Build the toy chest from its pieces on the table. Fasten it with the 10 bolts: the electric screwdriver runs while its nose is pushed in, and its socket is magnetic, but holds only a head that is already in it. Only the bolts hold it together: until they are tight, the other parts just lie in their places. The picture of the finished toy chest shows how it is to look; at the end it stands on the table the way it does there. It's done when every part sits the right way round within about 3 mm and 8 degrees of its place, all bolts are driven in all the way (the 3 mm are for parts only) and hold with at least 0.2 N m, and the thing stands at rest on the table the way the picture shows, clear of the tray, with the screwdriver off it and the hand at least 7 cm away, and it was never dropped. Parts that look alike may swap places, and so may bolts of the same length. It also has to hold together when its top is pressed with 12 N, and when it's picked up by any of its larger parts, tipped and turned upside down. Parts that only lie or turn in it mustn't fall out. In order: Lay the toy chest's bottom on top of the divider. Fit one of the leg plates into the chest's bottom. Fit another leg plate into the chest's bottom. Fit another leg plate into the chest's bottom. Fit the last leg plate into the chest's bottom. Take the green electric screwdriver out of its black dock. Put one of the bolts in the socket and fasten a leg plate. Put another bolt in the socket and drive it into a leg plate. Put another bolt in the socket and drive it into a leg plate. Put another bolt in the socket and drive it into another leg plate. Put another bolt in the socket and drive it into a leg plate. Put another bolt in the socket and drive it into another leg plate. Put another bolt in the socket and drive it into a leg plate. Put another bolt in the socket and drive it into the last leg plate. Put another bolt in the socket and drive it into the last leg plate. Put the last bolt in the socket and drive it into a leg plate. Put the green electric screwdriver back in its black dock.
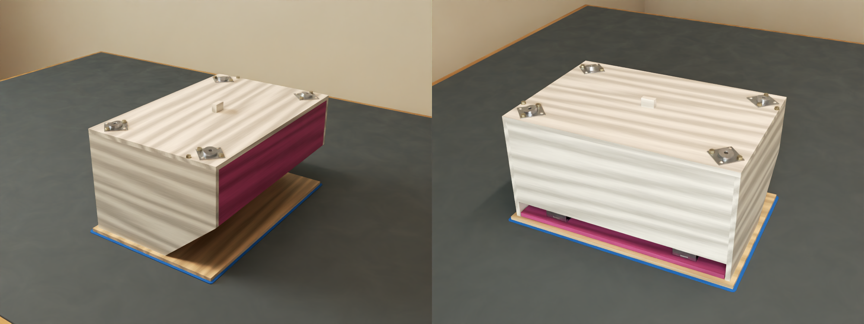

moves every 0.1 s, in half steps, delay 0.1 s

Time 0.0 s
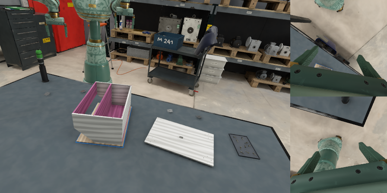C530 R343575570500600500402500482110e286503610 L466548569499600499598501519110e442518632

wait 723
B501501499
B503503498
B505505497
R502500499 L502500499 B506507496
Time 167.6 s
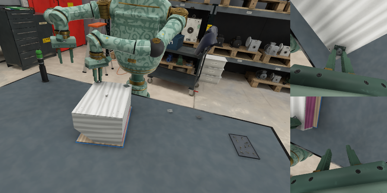C530 R403583462500600500411500454042e366534523 L445603457500600501426501433016e518550455

L502508499
L500506500
hold
hold
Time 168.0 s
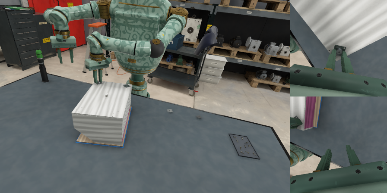C530 R403583462500600500411500454042e366534523 L445604457500600502426501433016e518551455

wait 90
L501500502500500500514
L501500502500500500508
hold
hold
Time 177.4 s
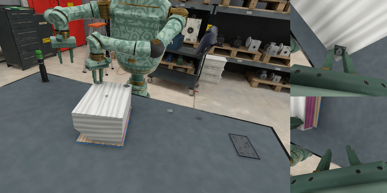C530 R403583462500600500411500454042e366534523 L445604457500600502426501433024e518551455

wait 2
L500494500
L500486500
L502474499
L502462501
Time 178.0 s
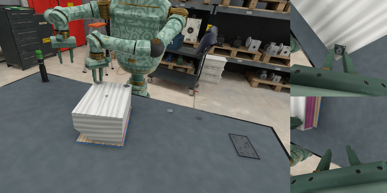C530 R403583462500600500411500454042e366534523 L445601457500600502426501433024e518549455

L502460501
L500468500
L500480500
hold
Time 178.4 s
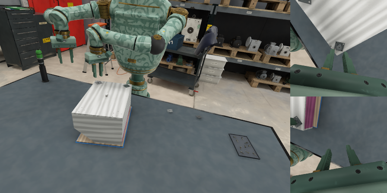C530 R403583462500600500411500454042e366534523 L445595457500600501426501433024e518545453

hold
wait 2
B500500501
B500503509
B500508522
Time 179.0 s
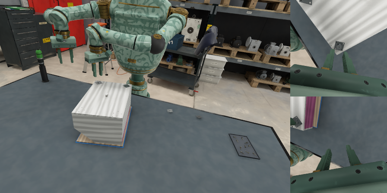C530 R403583461500600500412500453042e367534521 L446595457500600502426501433024e519545453

B499513536
B498518549
B498522560
B498525568
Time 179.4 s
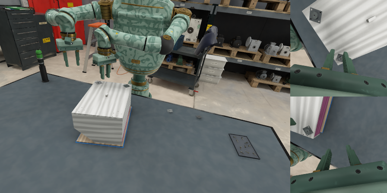C530 R420583449500600500418500443042e379535502 L463595450500600501434501424024e539545455

B498526573
B498527575
L501498502 B497527573
B497525568
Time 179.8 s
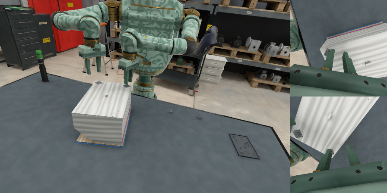C530 R459583431500600500434500425042e403534476 L500595442499600502454501411024e569545464

B498522560
B499518549
B500513536
R496500501 B500508521
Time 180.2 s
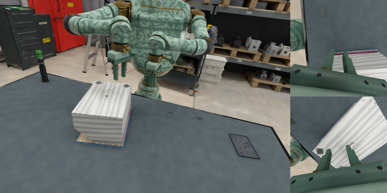C530 R483583426499600500445500417042e422534461 L522595442499600501467501406024e588545474

hold
hold
hold
hold
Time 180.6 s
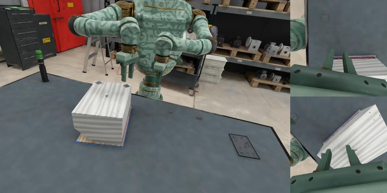C530 R486583425500600500447500415042e424534460 L526595442499600501469501405024e590545475

hold
hold
hold
hold
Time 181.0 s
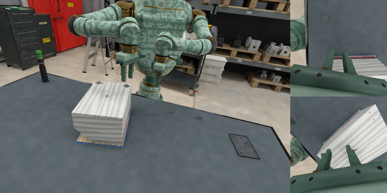C530 R486583425500600500447500415042e424534460 L526595442499600501469501405024e590545475

hold
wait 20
L502498501500500500505
L510498505500498500500
L522500512500496500506
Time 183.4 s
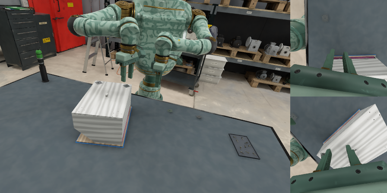C530 R486583425500600500447500415042e424534460 L526595443499600501469501405029e591545475

L539506519500494500500
L554518525500492500504
L566538530500490500500
L571554533500488500504
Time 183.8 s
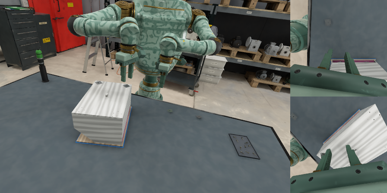C530 R486583425500600500447500415042e424535460 L535598447499600501474500403034e603548478

L568564530502486499500
L559572528502486499504
L549580525500486500500e537552545
L542584523500486500500
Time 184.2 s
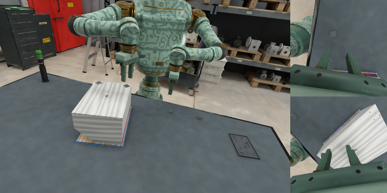C530 R486583425500600500447500415042e424534460 L549612453499600501484501401042e614558487

L534588517499486498500
L524586511499488498500
L514576506500490500500
L507562504500490500500
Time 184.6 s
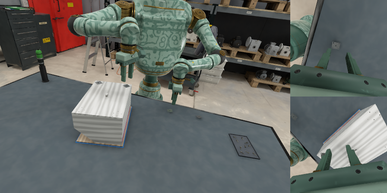C530 R486583425500600500447500415042e424534460 L555630456499600501494501400042e616567494

L503542503
L501526502498496501500
hold
hold
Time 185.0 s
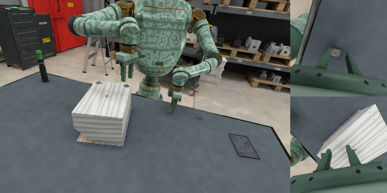C530 R486583425500600500447500415042e424534460 L556639456499600501498501400042e614570496

hold
hold
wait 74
L501504502
L502510506
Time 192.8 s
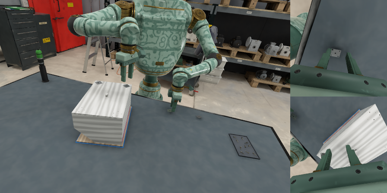C530 R486583425500600500447500415042e424534460 L556639456499600501498501400042e614570496

L505518509
L507524510
L505524509500500500493
L504516505
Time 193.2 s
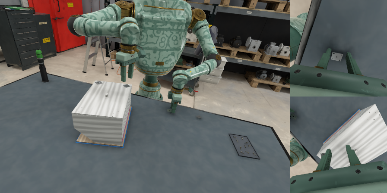C530 R486583425500600500447500415042e424534460 L557644458499600501498501400035e615572498

L501510502
hold
hold
L500500500500500500497
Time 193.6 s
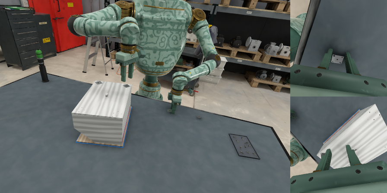C530 R486583425500600500447500415042e424534460 L557645458499600501498501400035e614572498

hold
hold
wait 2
L501500502500500500494
hold
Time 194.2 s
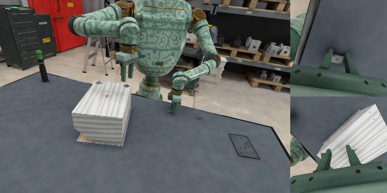C530 R486583425500600500447500415042e424534460 L557645458499600501498501400030e614572498

hold
hold
L498500501500500500494
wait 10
R501498502500500500503 L501500502
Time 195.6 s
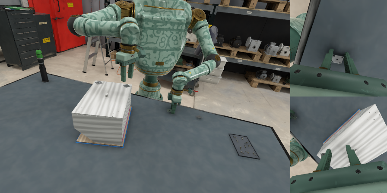C530 R486583425500600500447500415044e424534460 L557645458499600501498501400030e614572498

R509496503502502493500 L501492502
R519494509504502484495 L501482502
R532492515505504475500 L499470498496494507500
R543490518509506468492 L496464499495484516500
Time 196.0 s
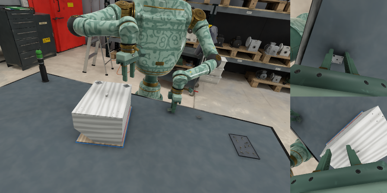C530 R490582427510599502445508417040e423535461 L557642458497600500500500400030e616571499

R550488520510506464500 L496462499492478523500
R550488520510506464500 L493464498494476527500
R550488520510506464500 L493462498494476529500
R548488521511506461496 L493460498494476529500
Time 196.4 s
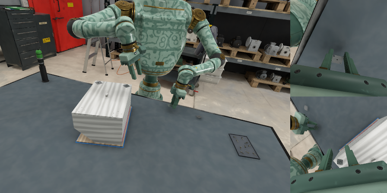C530 R501580431536593509447528420035e421539464 L555634457479598493517496402030e625571504

R548488521511506461500 L493460498494476529500
R550488520512506463500 L493462498497476530500
R550488520512506463500 L493460496497476532500
R550490520514506462496 L493458496497476532500
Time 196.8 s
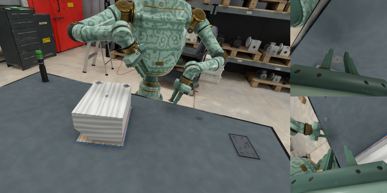C530 R512578435560579514454548426031e419545467 L554625457460591485535499406030e632571511

R548490521514504462500 L493458498500478534500
R548488521514504462500 L493458498502478533500
R548488521514504462500 L493458498502480533500
R548488519514504464500 L495458497502480533500
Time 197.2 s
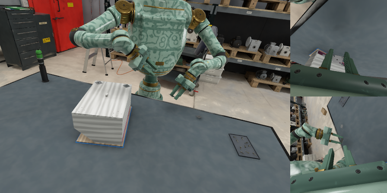C530 R523576440579558519467567433027e420552470 L552616456443579477549510413030e637571518

R546488519514504464500 L495458497504480534500
R546488519514504464500 L496458499507482536500
R545488518514504462500 L494458500507484536500
R545486518514502462500 L493458498507484536500e507508531
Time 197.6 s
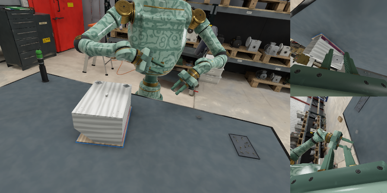C530 R533573444592533522485580441027e424562474 L552607455429564471556527421030e640571524

R543488518514502464500 L495456497507484536500
R543488518514502464500 L495456497507486536500
R533490513512502469500 L496454499509488537500
R522492510509500476500 L496456499509488537500
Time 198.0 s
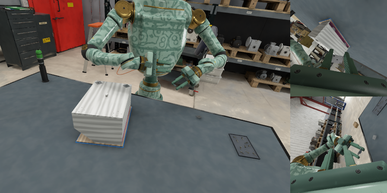C530 R542571447597507523505586449027e432573480 L551597455418545466554546430030e641572529

R512496507506500486500 L498456499509488537500
R507498504 L496456499511490536500
R504500501 L496456499511494536500
L496456499511494536500
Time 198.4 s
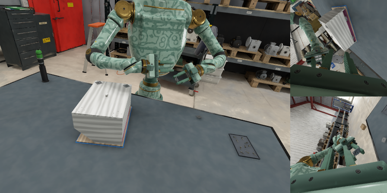C530 R544570448597500523511587452027e434576481 L550588454411525463544565438030e641574534

L496456499512494538500
R501498502 L496454501512496538500
L496454501512498538500
L498454499511500536500
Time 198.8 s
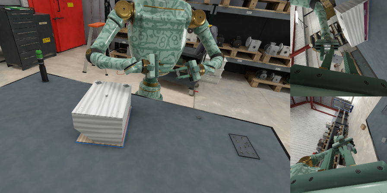C530 R544570448597500523511587452027e434576481 L550577454408501461523581447030e637578538

L496458499511500534500
L494466500509500529500
R502500501 L487478498505500517500
L480490496
